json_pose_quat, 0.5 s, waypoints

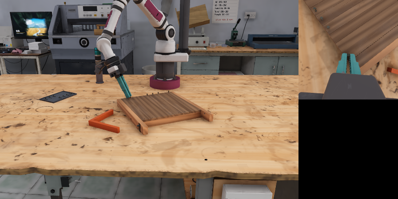R 311 -168 46, 16 42 -89, 96 -27 4, 6. Camera 1349 -32 384, -94 -4 -33, -4 100 -1
{"arm": {"position": [0.311, -0.168, 0.046], "rotation": [0.123, -0.773, -0.591, -0.198], "gripper": 0.006}}

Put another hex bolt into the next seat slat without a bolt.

{"arm": {"rotation": [0.123, -0.773, -0.591, -0.197], "gripper": 0.012}}
